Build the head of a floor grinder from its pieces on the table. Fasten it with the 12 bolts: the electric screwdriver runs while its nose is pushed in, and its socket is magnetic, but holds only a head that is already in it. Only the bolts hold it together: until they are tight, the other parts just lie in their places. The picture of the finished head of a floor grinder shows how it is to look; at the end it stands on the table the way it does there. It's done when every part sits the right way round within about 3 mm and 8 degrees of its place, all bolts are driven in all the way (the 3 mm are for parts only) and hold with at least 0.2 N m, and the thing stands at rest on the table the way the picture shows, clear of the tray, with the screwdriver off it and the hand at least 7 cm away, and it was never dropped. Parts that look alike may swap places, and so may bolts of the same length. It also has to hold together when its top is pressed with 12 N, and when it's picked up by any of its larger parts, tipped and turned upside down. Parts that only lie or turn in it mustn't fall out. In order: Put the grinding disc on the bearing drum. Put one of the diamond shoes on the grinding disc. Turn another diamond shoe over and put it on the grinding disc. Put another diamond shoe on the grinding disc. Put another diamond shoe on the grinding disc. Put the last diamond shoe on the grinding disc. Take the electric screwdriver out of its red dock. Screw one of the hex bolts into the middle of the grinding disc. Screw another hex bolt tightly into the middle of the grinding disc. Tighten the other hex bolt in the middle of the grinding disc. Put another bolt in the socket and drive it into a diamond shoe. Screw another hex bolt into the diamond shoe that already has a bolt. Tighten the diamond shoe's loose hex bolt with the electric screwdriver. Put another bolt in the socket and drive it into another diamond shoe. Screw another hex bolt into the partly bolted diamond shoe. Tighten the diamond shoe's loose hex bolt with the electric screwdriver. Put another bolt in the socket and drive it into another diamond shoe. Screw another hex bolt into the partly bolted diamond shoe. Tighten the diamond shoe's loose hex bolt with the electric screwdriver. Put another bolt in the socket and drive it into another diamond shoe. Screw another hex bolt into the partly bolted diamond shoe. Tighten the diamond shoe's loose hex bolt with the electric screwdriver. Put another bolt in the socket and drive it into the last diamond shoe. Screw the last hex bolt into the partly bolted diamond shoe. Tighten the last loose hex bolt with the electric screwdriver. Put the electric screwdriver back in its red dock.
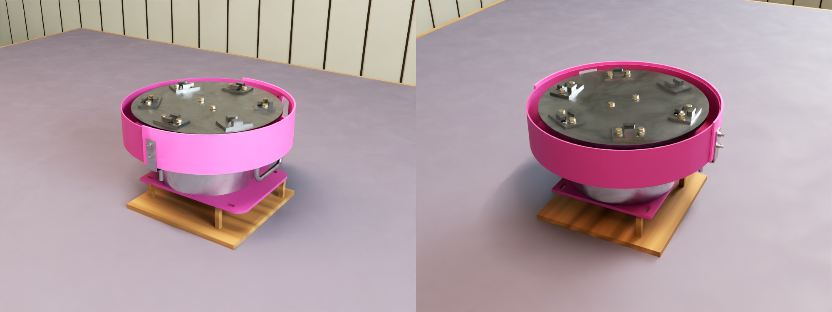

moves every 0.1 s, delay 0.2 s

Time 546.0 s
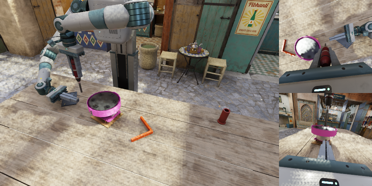C536 R408652439594510467467501406003e326620541 L415608439500600500410500543029e499526422

L487520505500479500500
L493521504500487500500
L498518502
L500511501e497506500
L501505501
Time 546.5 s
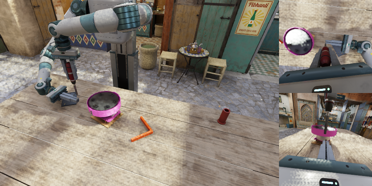C536 R407652439594510467467501406003e326620541 L408616441500600501400500508029e489530423

L501501501
hold
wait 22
L501499498
L500501494
L500502493
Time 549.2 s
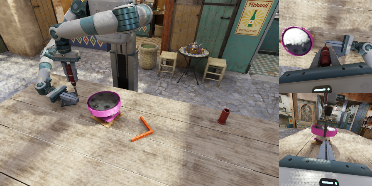C536 R408652439594510467467501406003e326620541 L407617441500600500400500508029e488530423

L501503496
L501503499
L501504500
L501503501
L501503501
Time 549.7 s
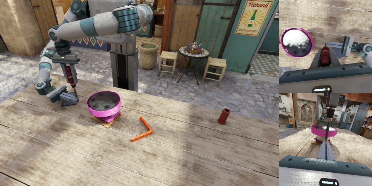C536 R408652439594510467467501406003e326620541 L407619439500600500400500508029e488532423

L502503501500508500500
L502504501500520500500
R501498501500500500509 L502503501500530500500
L502501500500534500500
L502500500500536500500
